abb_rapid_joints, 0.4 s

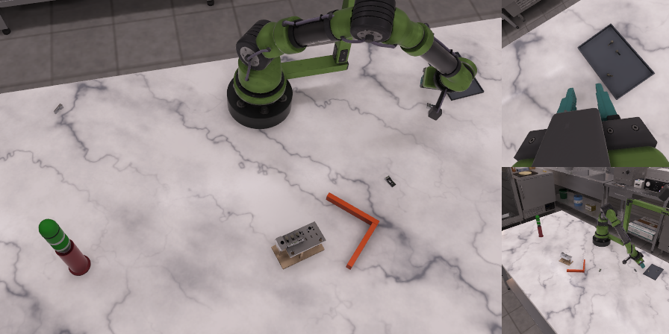R joints -43 45 32 99 5 51 -119, 55 452 40, -54 20 -82, 35 94 -1, 39. Camera 816 -187 1096, -49 10 -86, 20 98 0
MoveAbsJ [-43.0,44.9,32.5,99.1,4.8,51.0,-118.9], vmax, fine, tool0;
g_MoveTo 39.0;

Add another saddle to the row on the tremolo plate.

MoveAbsJ [-31.1,31.5,37.1,113.5,11.7,49.4,-120.4], vmax, fine, tool0;
